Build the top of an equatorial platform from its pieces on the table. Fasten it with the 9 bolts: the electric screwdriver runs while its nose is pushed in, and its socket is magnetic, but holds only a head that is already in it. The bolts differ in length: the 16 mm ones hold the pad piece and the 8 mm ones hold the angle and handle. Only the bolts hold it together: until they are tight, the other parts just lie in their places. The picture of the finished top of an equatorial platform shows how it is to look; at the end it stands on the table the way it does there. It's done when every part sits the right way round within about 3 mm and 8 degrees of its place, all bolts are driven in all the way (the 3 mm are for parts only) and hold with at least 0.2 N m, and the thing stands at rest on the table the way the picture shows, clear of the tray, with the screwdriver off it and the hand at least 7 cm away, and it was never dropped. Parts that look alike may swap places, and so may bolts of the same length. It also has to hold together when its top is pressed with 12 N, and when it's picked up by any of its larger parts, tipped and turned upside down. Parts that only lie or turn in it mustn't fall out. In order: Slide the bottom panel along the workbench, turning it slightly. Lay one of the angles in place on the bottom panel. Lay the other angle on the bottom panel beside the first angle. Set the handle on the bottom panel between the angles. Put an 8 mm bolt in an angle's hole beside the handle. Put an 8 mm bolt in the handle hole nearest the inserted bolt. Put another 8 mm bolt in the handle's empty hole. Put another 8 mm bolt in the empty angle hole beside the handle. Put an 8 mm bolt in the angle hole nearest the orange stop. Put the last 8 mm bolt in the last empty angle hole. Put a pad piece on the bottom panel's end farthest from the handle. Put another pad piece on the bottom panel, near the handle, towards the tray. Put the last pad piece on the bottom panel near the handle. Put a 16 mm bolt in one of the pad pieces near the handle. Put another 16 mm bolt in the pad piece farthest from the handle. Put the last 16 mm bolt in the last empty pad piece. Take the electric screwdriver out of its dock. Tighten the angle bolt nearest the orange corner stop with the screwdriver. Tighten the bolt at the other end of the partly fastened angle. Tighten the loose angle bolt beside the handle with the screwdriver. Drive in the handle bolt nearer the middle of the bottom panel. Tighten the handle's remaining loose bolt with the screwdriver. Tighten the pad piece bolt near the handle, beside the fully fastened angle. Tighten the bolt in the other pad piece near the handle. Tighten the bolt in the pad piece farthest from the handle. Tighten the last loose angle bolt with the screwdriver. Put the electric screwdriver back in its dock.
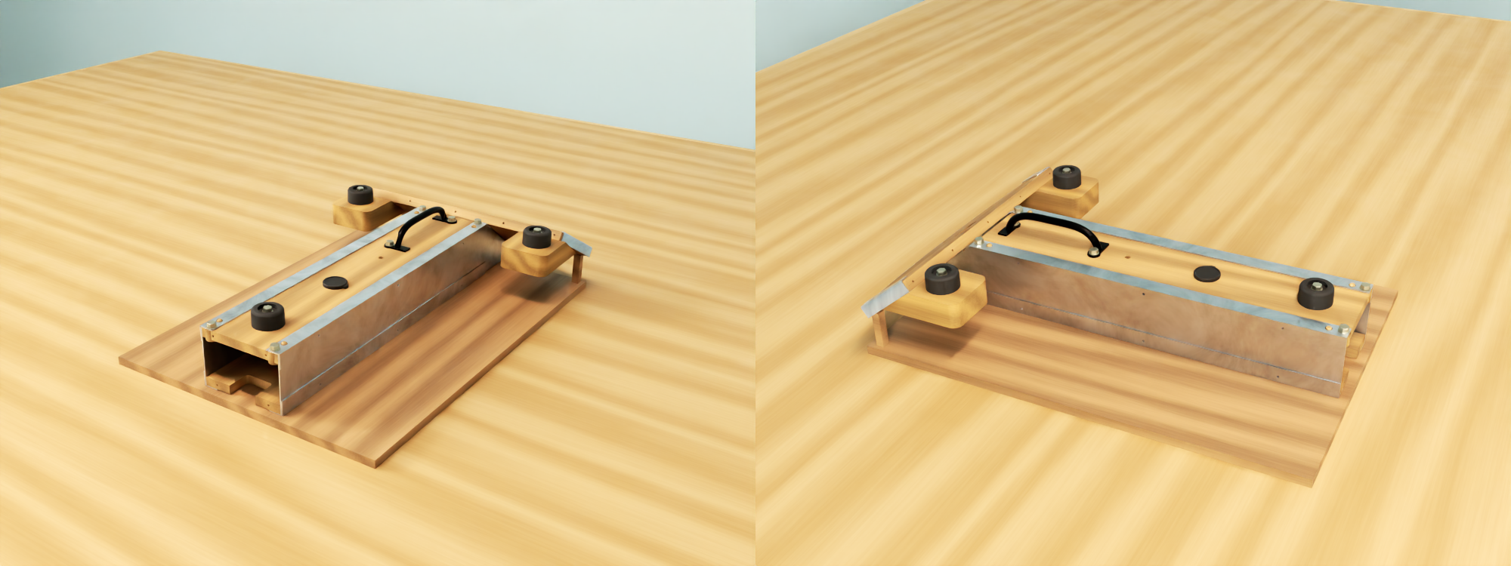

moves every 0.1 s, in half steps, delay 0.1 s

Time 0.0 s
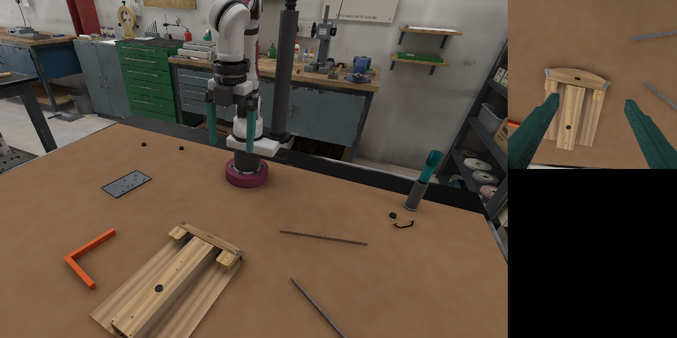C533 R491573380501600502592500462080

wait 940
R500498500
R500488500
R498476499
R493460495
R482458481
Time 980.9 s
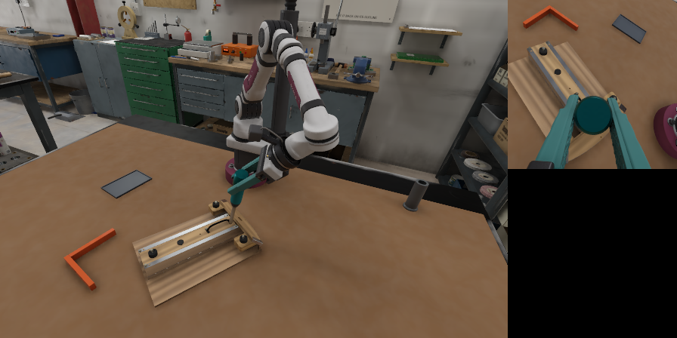C533 R491596378433569527515476596034

hold
hold
hold
hold
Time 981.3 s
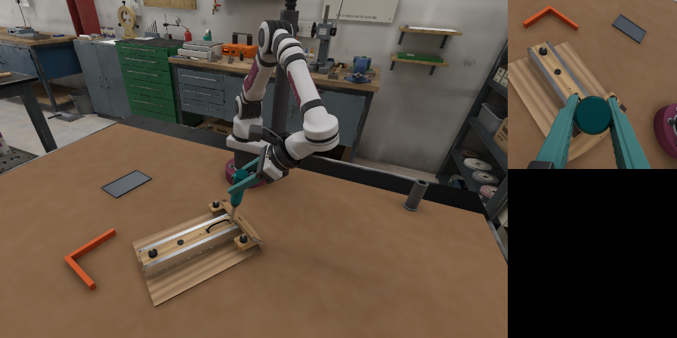C533 R491596378433569527515476596034

hold
R500500500
R498498499
R497496503496500498500
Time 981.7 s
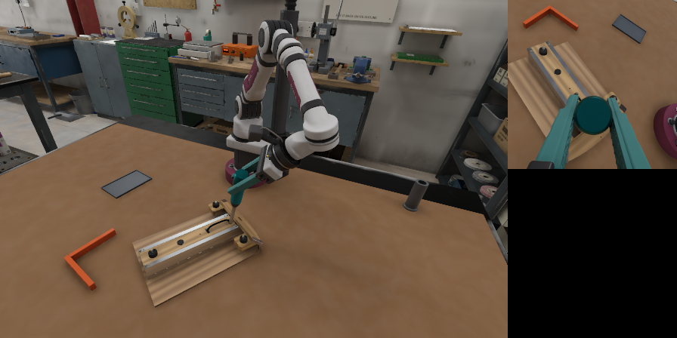C533 R491596378433569527515476596034

R494494508493500495500
R490494518486500492500
R483494525482500490500
R481494531479500489500
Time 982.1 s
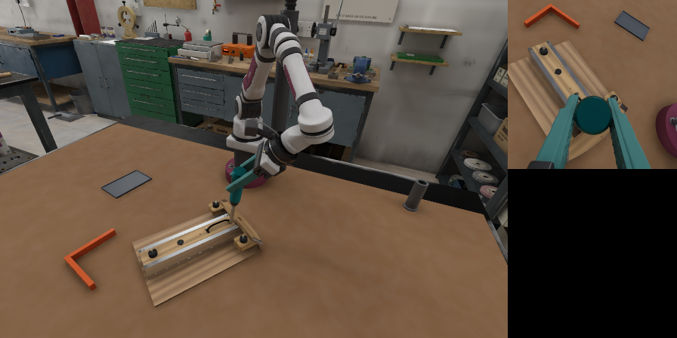C533 R490595380435572523514481597034

R477494534477502488500
R481496531480502490500
R485498524483500493500
R491498516489500495500
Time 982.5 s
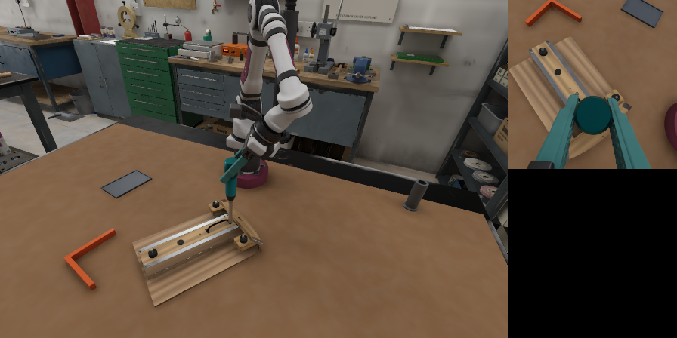C533 R486595387442581512513494599034

R494498508
hold
hold
R500498500499500502500
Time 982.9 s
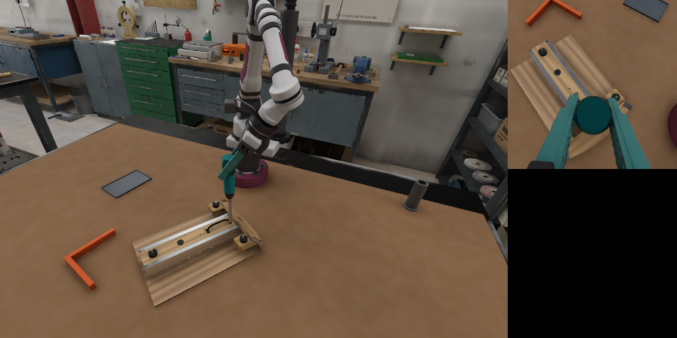C533 R485595389444583508513499599034

R501502503
hold
hold
hold
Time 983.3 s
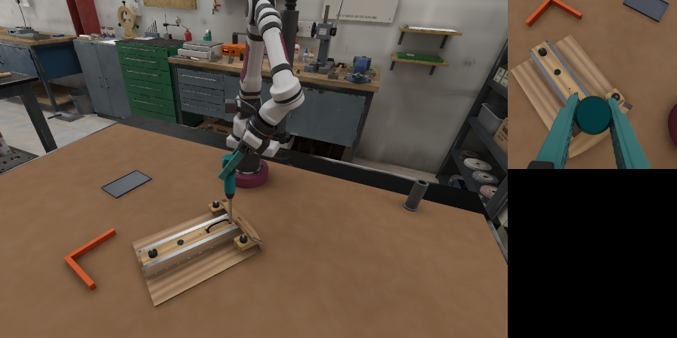C533 R485595389444583508513499599034

hold
hold
hold
hold
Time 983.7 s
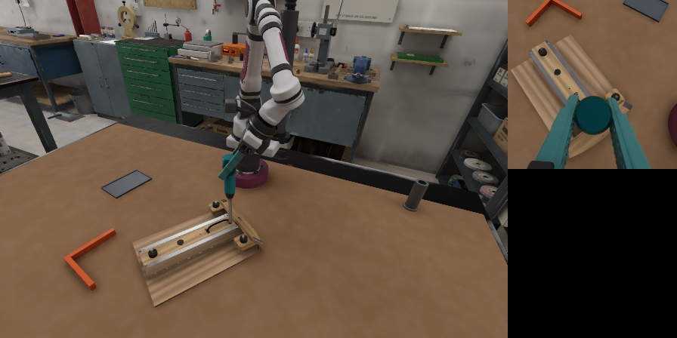C533 R485595389444583508513499599034

hold
hold
hold
hold
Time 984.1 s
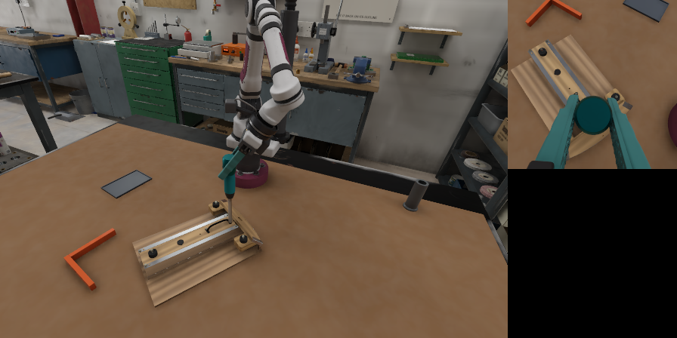C533 R485595389444583508513499599034

hold
hold
hold
hold
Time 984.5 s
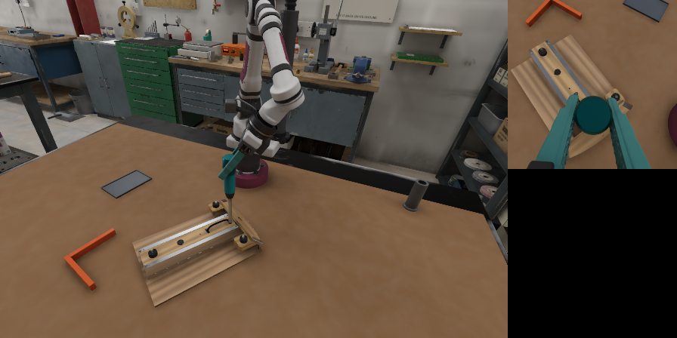C533 R485595389444583508513499599034

hold
hold
hold
hold
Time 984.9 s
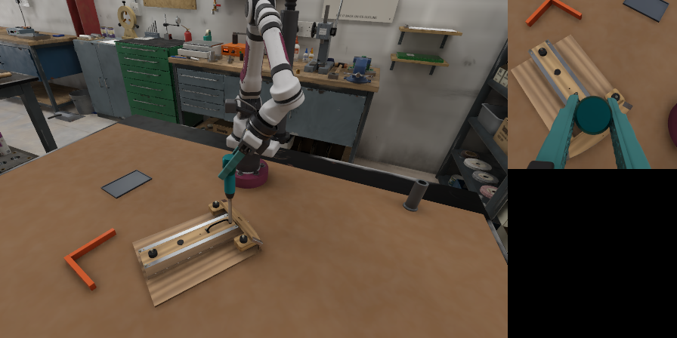C533 R485595389444583508513499599034

hold
hold
R500504500
R501508498
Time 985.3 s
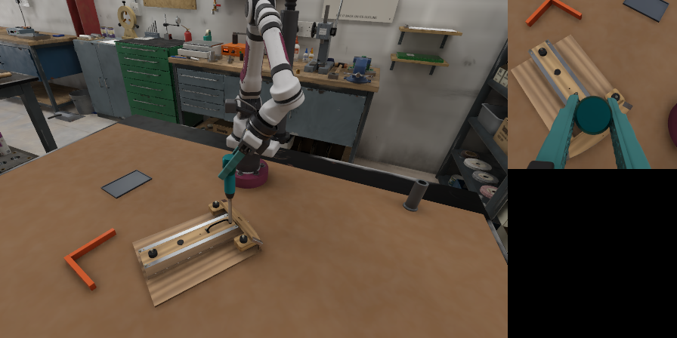C533 R485595389444583508513499599034

R499508497
R498506499
hold
hold
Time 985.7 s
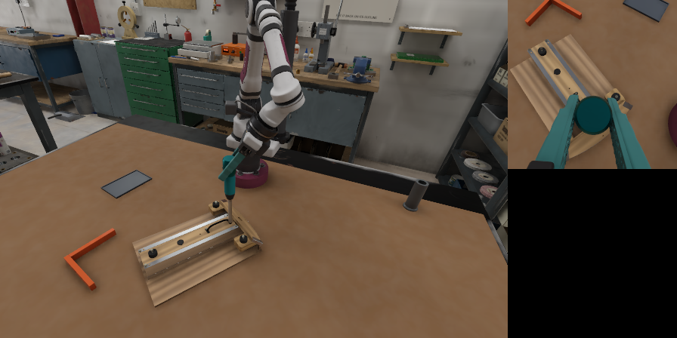C533 R485596389444582508513499599034

hold
hold
hold
hold
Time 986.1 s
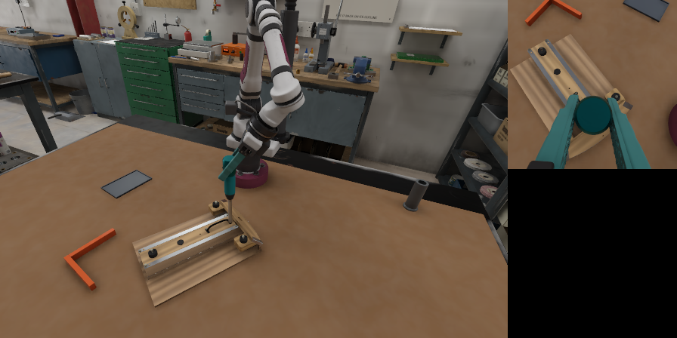C533 R485596389444582508513499599034

R500504500
R500506500
hold
hold
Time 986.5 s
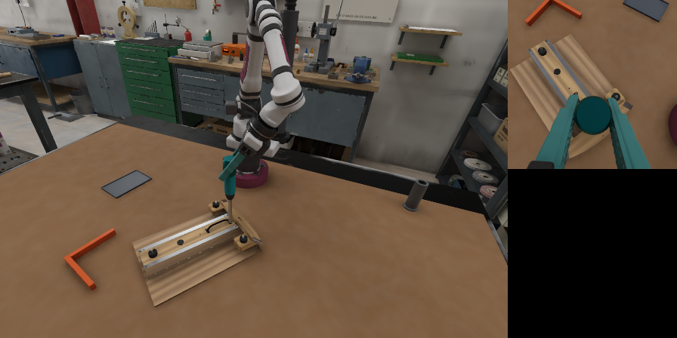C533 R485596389444582508513499599034

hold
hold
hold
hold
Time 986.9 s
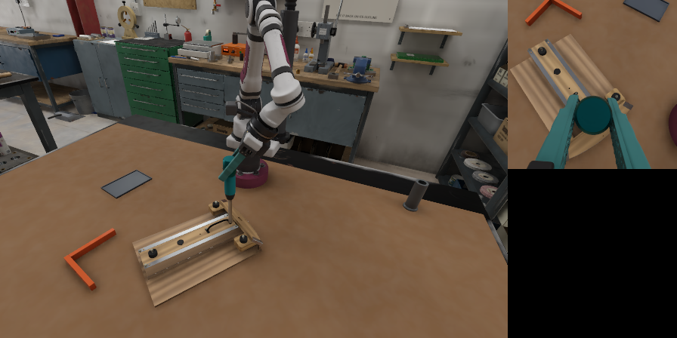C533 R485596389444582508513499599034

hold
hold
hold
R500506500
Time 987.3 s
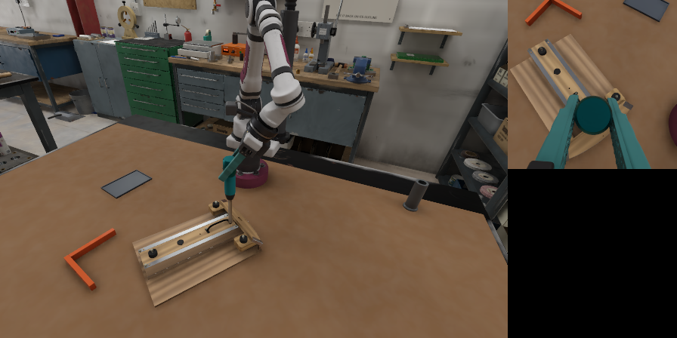C533 R485596389444582508513499599034

hold
hold
hold
hold
